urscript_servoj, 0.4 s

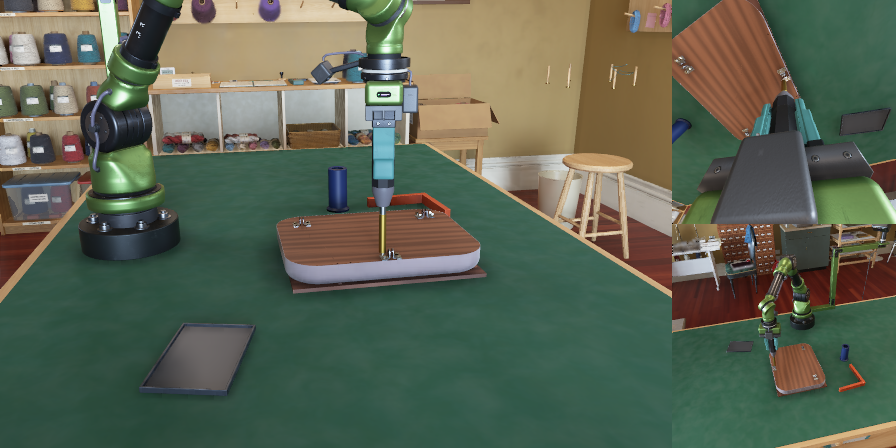R joints 37 28 7 82 -27 83 -39, 403 -249 177, 0 0 -100, -25 -97 0, 32. Camera 200 -1078 375, 15 94 -32, 99 -16 -1
servoj([0.6392, 0.4965, 0.1205, 1.4278, -0.4728, 1.4403, -0.6779])
rq_move(168)

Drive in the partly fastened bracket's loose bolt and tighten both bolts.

servoj([0.6373, 0.4969, 0.1201, 1.4272, -0.4741, 1.4402, -0.6762])
rq_move(252)
